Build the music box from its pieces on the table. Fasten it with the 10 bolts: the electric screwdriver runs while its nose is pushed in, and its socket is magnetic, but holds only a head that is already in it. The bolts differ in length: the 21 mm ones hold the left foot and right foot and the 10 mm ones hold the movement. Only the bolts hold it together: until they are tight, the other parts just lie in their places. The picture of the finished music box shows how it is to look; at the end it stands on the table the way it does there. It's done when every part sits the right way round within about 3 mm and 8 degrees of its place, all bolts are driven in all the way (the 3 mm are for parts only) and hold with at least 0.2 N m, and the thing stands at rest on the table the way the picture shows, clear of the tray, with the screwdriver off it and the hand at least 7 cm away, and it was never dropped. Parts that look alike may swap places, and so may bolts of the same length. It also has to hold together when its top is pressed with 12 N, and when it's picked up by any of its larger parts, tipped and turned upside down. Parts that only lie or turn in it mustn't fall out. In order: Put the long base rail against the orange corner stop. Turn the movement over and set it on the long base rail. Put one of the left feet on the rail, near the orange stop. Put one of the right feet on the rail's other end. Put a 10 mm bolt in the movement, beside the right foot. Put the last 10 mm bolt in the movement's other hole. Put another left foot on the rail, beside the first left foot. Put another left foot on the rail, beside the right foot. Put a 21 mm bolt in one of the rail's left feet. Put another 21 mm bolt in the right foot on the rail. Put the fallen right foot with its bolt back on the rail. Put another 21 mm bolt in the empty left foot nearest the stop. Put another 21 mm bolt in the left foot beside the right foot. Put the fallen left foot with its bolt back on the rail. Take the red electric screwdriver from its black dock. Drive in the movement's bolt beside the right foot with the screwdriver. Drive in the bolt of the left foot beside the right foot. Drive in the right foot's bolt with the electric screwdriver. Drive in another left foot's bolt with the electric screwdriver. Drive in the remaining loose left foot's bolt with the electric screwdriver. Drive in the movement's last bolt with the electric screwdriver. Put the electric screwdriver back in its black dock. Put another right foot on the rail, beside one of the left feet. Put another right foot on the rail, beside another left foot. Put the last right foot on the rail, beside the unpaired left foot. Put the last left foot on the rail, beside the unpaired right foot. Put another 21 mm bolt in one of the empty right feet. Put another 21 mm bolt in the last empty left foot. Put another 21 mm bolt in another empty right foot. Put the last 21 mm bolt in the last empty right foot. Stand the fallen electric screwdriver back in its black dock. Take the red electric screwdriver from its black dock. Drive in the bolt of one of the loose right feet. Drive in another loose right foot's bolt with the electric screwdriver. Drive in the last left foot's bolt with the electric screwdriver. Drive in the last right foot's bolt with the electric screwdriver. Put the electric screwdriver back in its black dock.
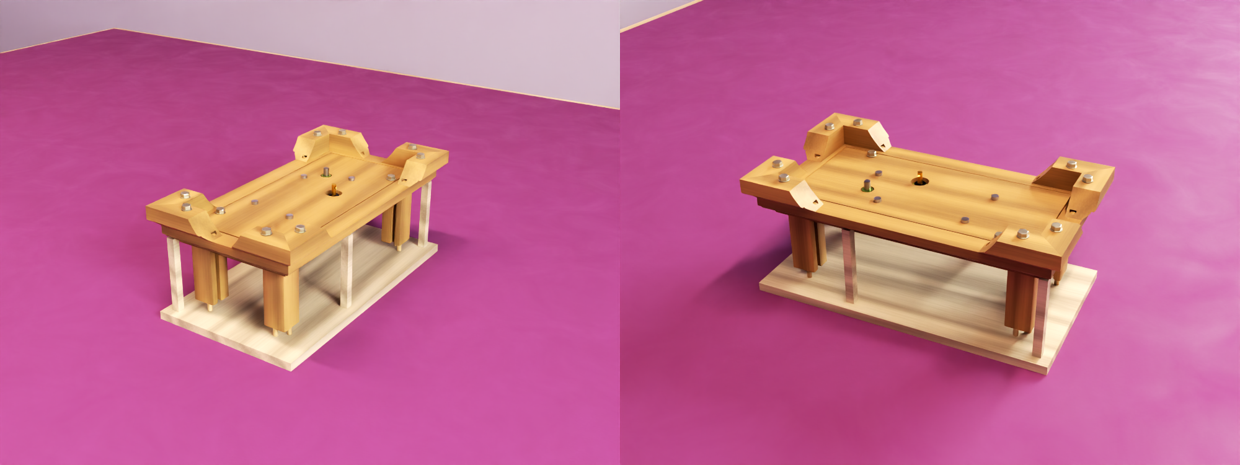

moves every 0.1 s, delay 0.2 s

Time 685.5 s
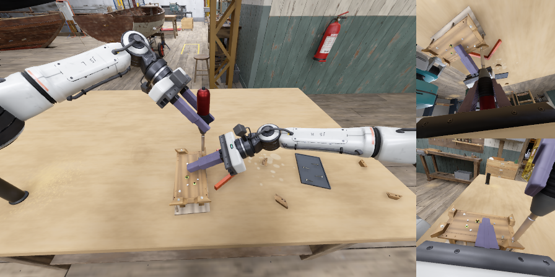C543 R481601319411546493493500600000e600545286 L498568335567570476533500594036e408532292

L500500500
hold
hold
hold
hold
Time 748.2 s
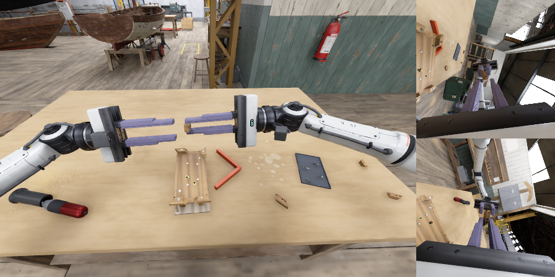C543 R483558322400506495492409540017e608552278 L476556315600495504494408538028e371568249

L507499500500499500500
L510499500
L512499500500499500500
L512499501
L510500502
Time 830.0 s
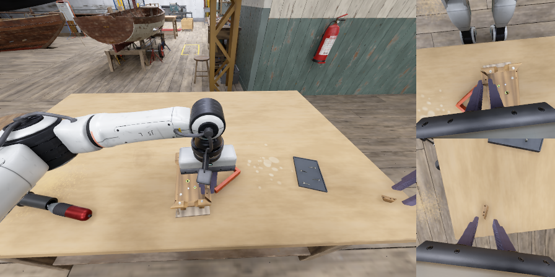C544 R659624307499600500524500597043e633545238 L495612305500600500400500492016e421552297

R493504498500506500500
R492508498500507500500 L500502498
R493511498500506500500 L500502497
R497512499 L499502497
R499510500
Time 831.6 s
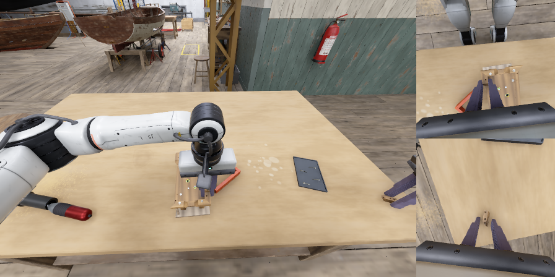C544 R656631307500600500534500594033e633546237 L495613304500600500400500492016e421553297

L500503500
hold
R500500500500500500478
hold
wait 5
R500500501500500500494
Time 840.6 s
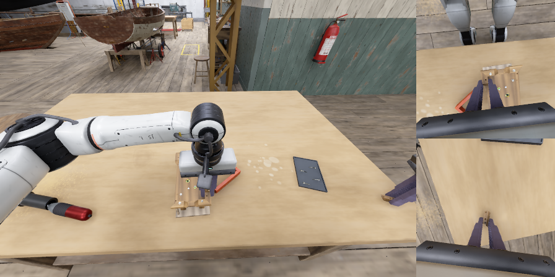C544 R656631307500600500534500594016e633546238 L495613304500600500400500492016e421553297

L500501499
L500502500
L500503500
hold
hold
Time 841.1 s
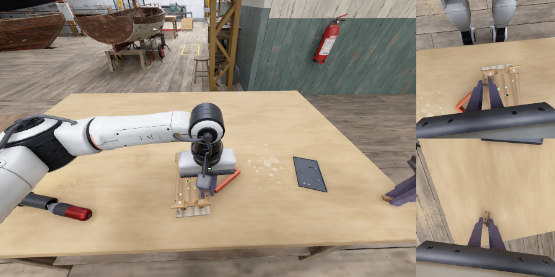C544 R656631307500600500534500594016e633546238 L495613304500600500400500492016e421553296

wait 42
L500503500501500500515
L500503500501500500509
hold
hold
hold
hold
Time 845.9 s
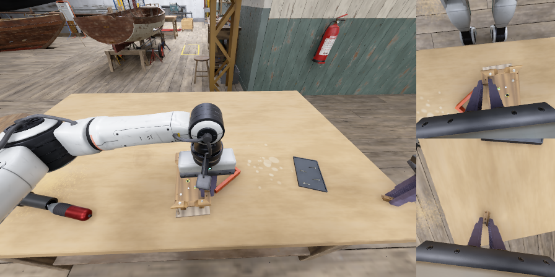C544 R656631307500600500534500594016e633546238 L495613304501600500400501492017e421553296

R500498500 L500499501
R500495500 L500497501
R498490500 L500491501
R495485500500501501500 L499484500500500499500
R487482501499503504500 L498479501500499496503
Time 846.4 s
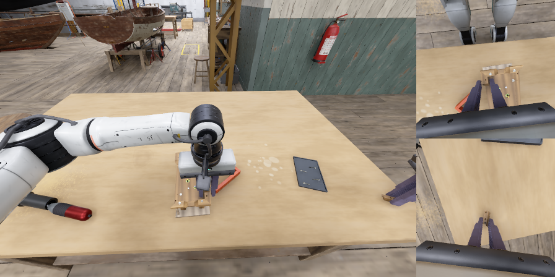C544 R655629307500600500534500594016e633545237 L495613304500600500400500492025e421552296

R475482502498505507500 L497477504501499493500
R463483503497507510500 L495479506501499489500
R454485504496509513500 L493483509502498485500
R448486506496510515500 L492487510502498483500
R446486506496510515500 L492487511502498483500
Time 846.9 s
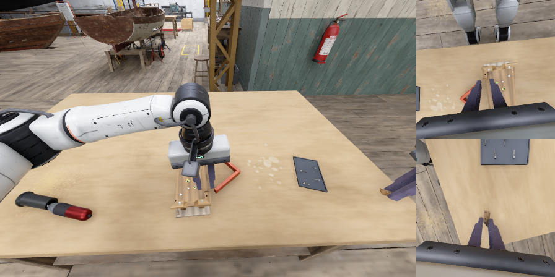C544 R643620308488599498542507590016e633544237 L493602306514599502401514491028e409550293

R447486505495510515500 L492486511502498483500
R448486505494509516500 L492486511502498483500
R448486505494509516500 L491487511501498482500
R448486506493509515500 L491486511501498482500
R448485505493509514500 L491485510502499483500
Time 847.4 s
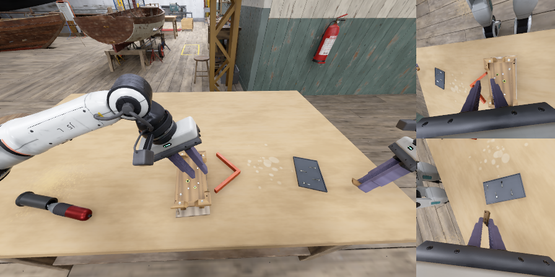C544 R614612311460591494553529580016e632546241 L489594312545589507412546488028e389556281

R448484505492509514500 L491485511502499483500
R449484505492508515500 L491485511501498482500
R449485505492508515500e497503510 L491485511501498482500
R449485505491508514500 L490485511501499482500
R449484506491507514500 L490484510501499482500
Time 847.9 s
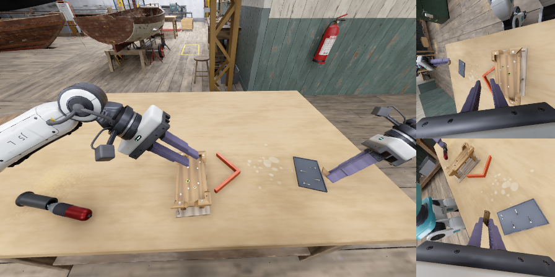C544 R585604314436576490554554565016e631549246 L483586318572569511432572487028e377562267

R449484506490506514500 L490484510501499482500
R449483506490506514500 L490483510501499482500
R448483506490506514500e495506513 L489483511501499483500
R449483505489506514500 L489483510501499483500
R450482505489505514500 L491485510501499483500
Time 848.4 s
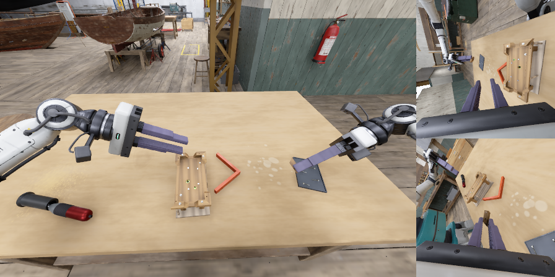C543 R564589318417554486543578546016e635546255 L484571324590541515461591488028e379562256

R451483504489505514500 L496488509500499486500
R451484504488504514500 L503493507500500490500
R451483505488504514500 L510497505500500494500
R451483505488503514500 L512500503
R451483505488502514500 L510501502
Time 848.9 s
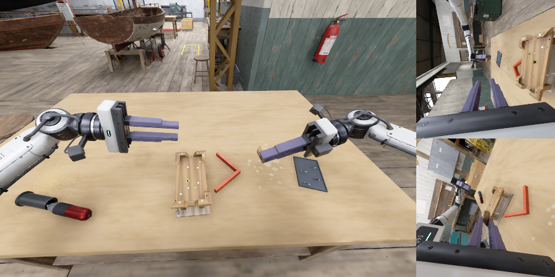C544 R530586319405528485524594523016e622559262 L476570328597517515485598489028e375576255

R451483506488502513500 L507501501
R452482507488502513500
R454483506489501513500
R457484505489500512500
R465488505491500510500e478513514
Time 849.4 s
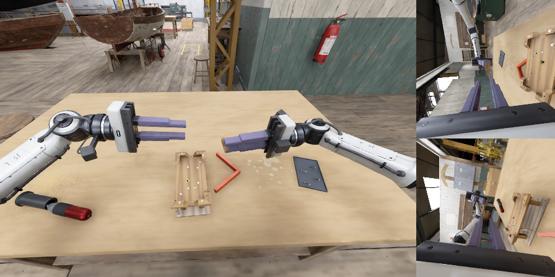C544 R503577322401500484500600500016e610570273 L480571329597516515486598489028e376576256

R476492504494501507500
R487495502497501504500
hold
R499500500
hold
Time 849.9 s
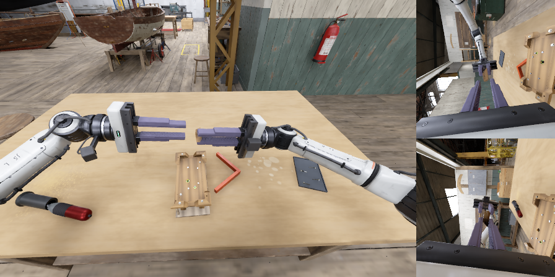C544 R489572324402484485486598487016e603575278 L480571329597516515485598489028e376576256

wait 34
L501500500
L502500501
L505501502
L508502502
L510502502
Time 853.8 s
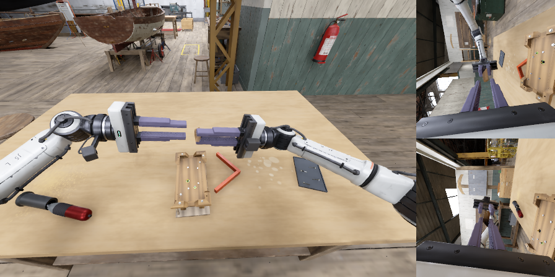C544 R489572324402484485486598488016e603575278 L481571330597516515486598489028e377577257

L511502502501500499500
L510502503
L509502502
L506501501
L504501500
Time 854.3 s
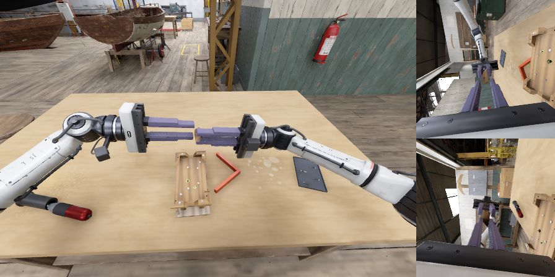C544 R489572324402484485486598487016e603575278 L486572331598515515486599489028e380579260

hold
hold
L500500500500500500482
hold
hold
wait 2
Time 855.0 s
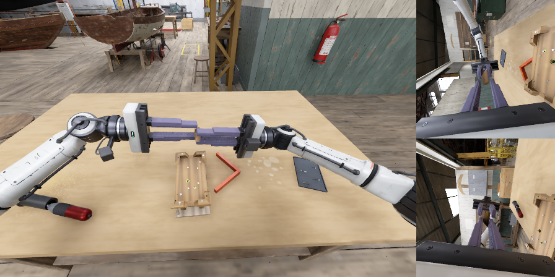C544 R489572324402484485486598487016e603575278 L487572331598515516486599489028e380579260

hold
hold
L500499500500500500494
hold
hold
L500500500
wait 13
R500500500499499500515
R500500500499500500513
R500500500500500500500 L500499500500500500500
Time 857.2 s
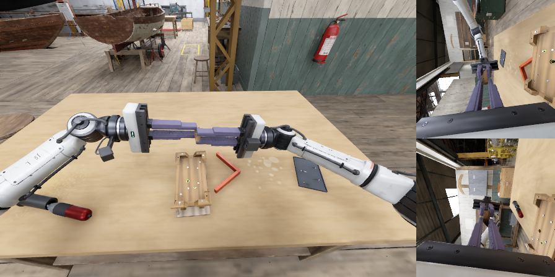C544 R489572324402484485486598487016e603575278 L487573331598515516486598489016e380579260

hold
hold
L500501500
hold
R502500500
R504500500
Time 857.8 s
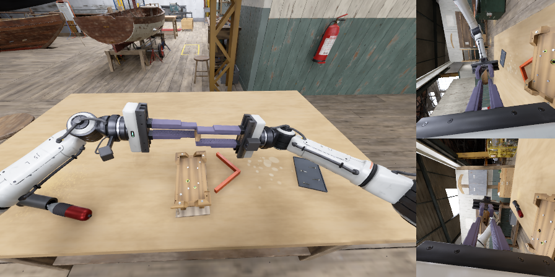C544 R489572324402484485486598487029e603576278 L487572331598515516486598489016e380579260

R511501502
R518503503
R524505503501501499500
R527505502503501497500
R525506500506502495500 L500501499500500502500
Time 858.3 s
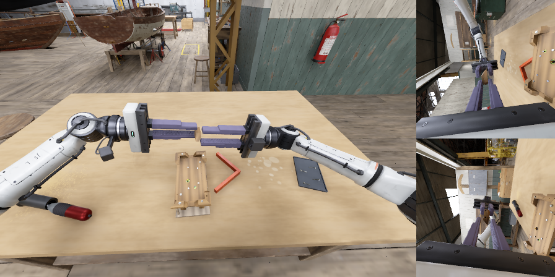C544 R495573325402484485486598487029e606575275 L487572331598515516486598489016e380579260

R521507498510503492500 L499504497500500504500
R517508495512503490500 L497507494500500508500e492485501
R514507494513503489500 L496511492499500513500
R513508493514503488500 L495515489499501516500
R513508493514502488500 L494516488499501517500
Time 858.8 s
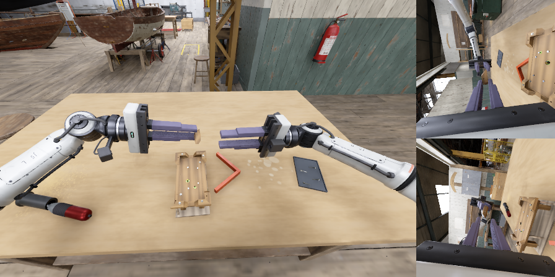C544 R506577324401500489499600504029e615568269 L486575329596524516477597489016e377573260

R513508493514501488500 L494516488499501518500
R513507494514501488500 L494517488499501519500
R513507494513501488500 L493517488499502519500
R513507494513500487500 L492516488499502519500
R514507494513499487500 L493515488498501518500
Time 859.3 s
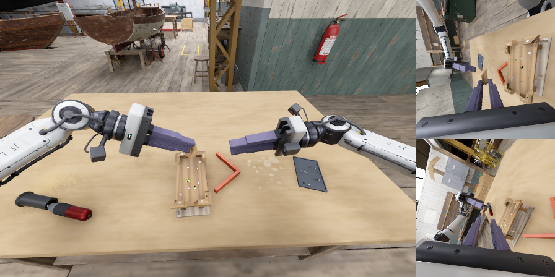C544 R514581320403524496522593530029e623559262 L483584323583555514447584488016e375564264

R515507493513498487500 L493515488498501518500
R515508493513498487500 L492515487499502518500
R514507494512497487500 L492515487499502518500
R514507494512497487500 L492515488498502518500
R515507494512497486500 L491514488498502519500
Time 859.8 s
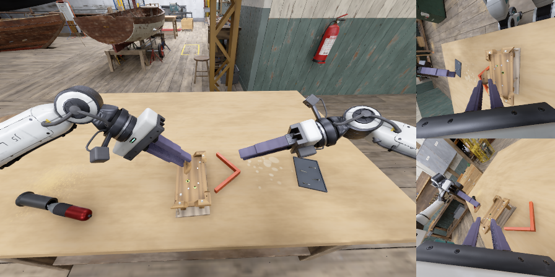C544 R521585316412547503542575552029e627552256 L479592316560580510421560488016e379557271

R516507493511496486500 L491514487498502519500
R516506493511495486500 L491514487498502518500
R515506493511495486500 L491514488497503518500
R515507493510495486500 L491513488497503518500
R515506494509494486500 L491513488498502517500
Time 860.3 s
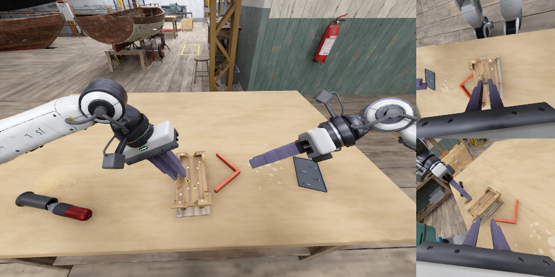C544 R530588313427567510553548570029e630547251 L474600309529596505405529490016e388553281

R516506494509494485500 L492513489498501515500
R516505493509493485500 L494513492498501511500
R516506493508493485500 L497513495499501507500e510499506
R515505494507493485500 L499512497499501504500
R514505494506493486500 L500509499
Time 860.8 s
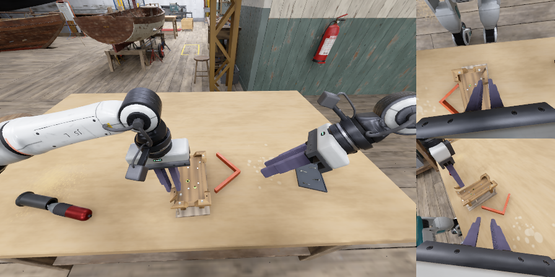C544 R538591309446582516554519582029e630545249 L471607304503600500400503492016e397551287

R511504495505494489500 L500505500
R508503497503496493500
R505502498501498496500 L500500500
hold
R500500500
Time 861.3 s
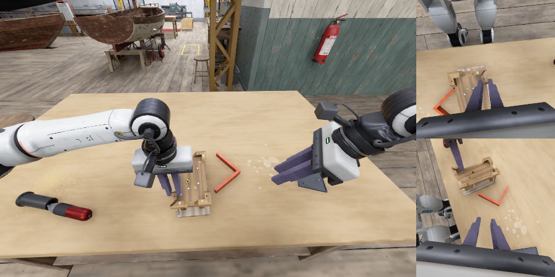C544 R544593307461590520547501588029e630545250 L470611303500600500400500493016e397552288

hold
hold
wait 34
L501501498
L501501498500499500500
L501501498
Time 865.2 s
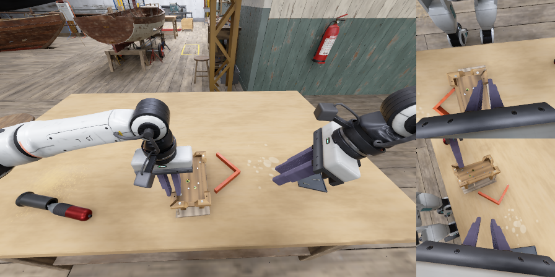C544 R544593307462590520547501588029e630545250 L471611303500600500400500493016e397552288

L501502499
hold
L500502500
L500501499
L500501499
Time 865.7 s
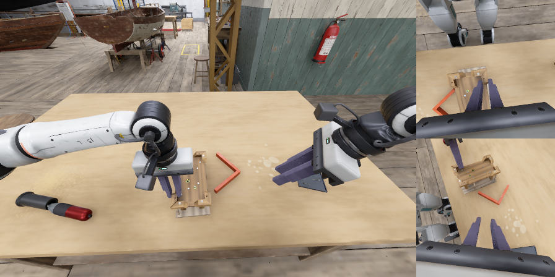C544 R544593307462590520547501588029e630545250 L471612303500600500400500492016e398552288

L501501499
L501501500
hold
L500501500
hold
L500501500
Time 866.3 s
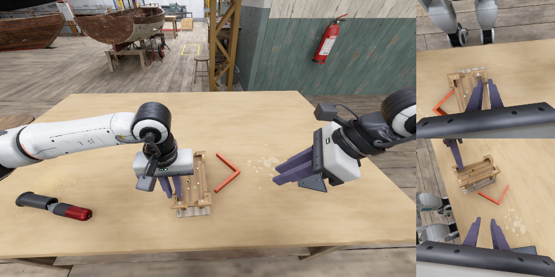C544 R544593307462590520547501588029e630545250 L471612302500600500400500492016e398553288

L500502500
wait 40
L500501500500500500515
L500501500500500500509
hold
hold
R500500500500500500497
R503502502500500499507 L500499500
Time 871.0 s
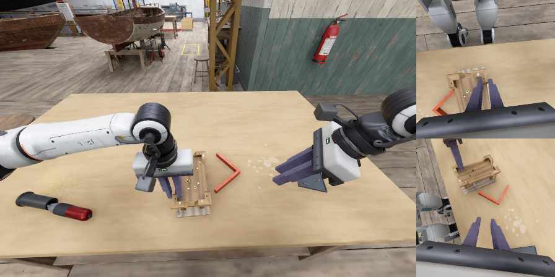C544 R544593307462590520547501588029e630545250 L471613302500600500400500492031e398553288

R508506506500499497500 L500497500
R517513512499497495500 L500490501500499499500
R527520518498496493500 L500483501500498499489
R534524522497496491500 L499479501500496498500
R537526524497495490500 L498479502500493496500
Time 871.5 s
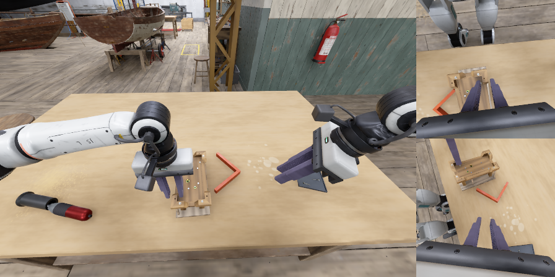C544 R550597310466593518545499590026e629546252 L471610303501600500400501491020e397551288

R538527524497495490500e495503513 L497483504499490494500
R538528525496495489500 L497488506498487492500e484499490
R539527526496495489500 L496492507497485491500
R539527525497494490500 L496494507497485491500
R538527524497495490500 L496497506497485491500
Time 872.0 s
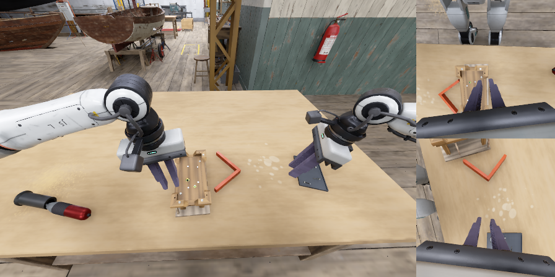C544 R570610324483598508535499594026e626546260 L469598305512599500404511473020e390547283

R536524524497495491500 L496497507496485491500
R529518519497496492500 L496498507496485490500
R520513513498497494500 L496498507495485490500
R510507507 L496499506495485491500
L497500506494486491500
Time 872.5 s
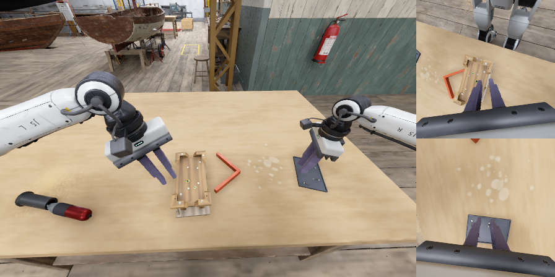C544 R588624336498600500526501596026e621550268 L467598308530595499419524446020e381552275

R500500501 L497501506494486491500
L496502507493486491500
L496503507493486491500
L496504506492486491500
L496505506492487491500
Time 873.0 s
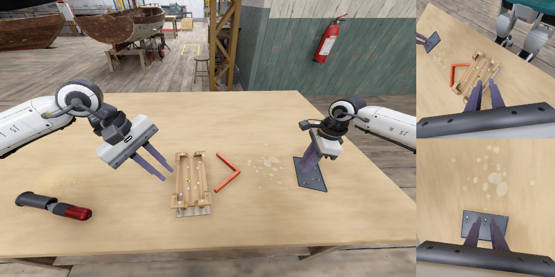C544 R590625337499600500526500597026e620550268 L465599312546589498442528424020e375555268

L496506507491487491500
L496507507491487491500
L495508506490488491500
L495509506490489491500
L496511507490488491500
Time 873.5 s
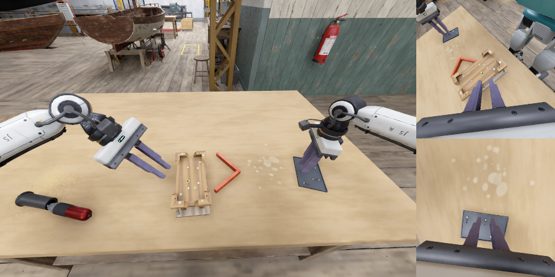C544 R590625337499600500526500597026e620550268 L463602316561579497468522408020e372559261

L496512507489489491500
L496514506489490492500
L497517505492492494500
L498522503494494496500
L499526502496496497500
